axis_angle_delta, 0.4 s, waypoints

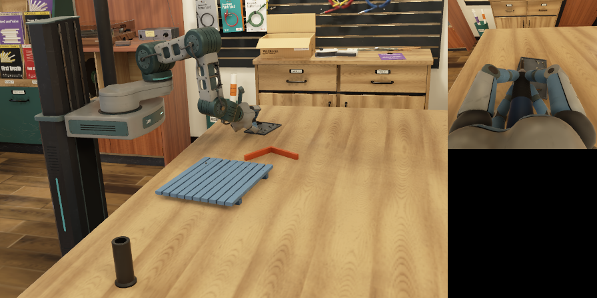R 458 309 818, 8 92 -39, 68 -34 -65, 24, tips 0 -22 155, 21 0 155, 0 22 156, -22 0 156. Base. Camera 994 -1666 1400, -30 90 -32, 95 30 -5

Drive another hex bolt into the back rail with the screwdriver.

position: -0.4 0.4 0.1; rotation: -0.96 0.09 -0.26 0.2; gripper: 1.0; thumb: -0.1 1.9 -1.0; index: -2.8 -0.3 -1.7; middle: -0.6 -3.1 -2.0; ring: 3.6 -0.3 -2.4
base: 0.0 0.0 0.0
